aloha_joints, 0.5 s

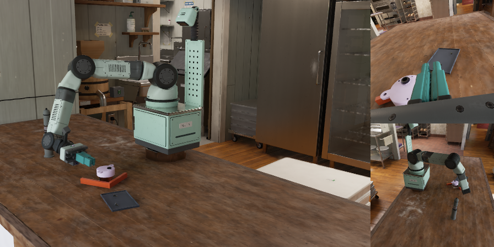R joints 19 78 15 84 57 77 23, 465 112 99, -17 97 -16, 98 18 0, 6. Camera 1214 1442 597, -66 -71 -23, -74 68 1
[0.324, 1.362, 0.255, 1.459, 1.004, 1.352, 0.408, 0.07]

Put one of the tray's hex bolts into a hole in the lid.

[0.363, 1.291, 0.274, 1.733, 1.032, 1.241, 0.241, 0.04]
